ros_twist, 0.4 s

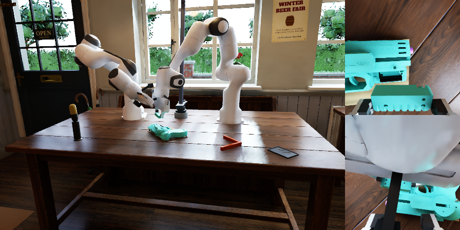R 395 -120 182, -51 50 -70, 70 71 -1, 43. L 331 -75 116, -3 -16 -99, -79 -60 13, 69. Camera 1712 312 474, -95 -21 -25, -21 98 -2

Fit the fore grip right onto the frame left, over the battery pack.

right_twist: {linear: {x: 0.000, y: 0.001, z: 0.000}, angular: {x: 0.00, y: 0.00, z: 0.00}}
right_gripper: {position: 0.043}
left_twist: {linear: {x: 0.015, y: 0.023, z: -0.085}, angular: {x: 0.33, y: -0.07, z: 0.00}}
left_gripper: {position: 0.059}
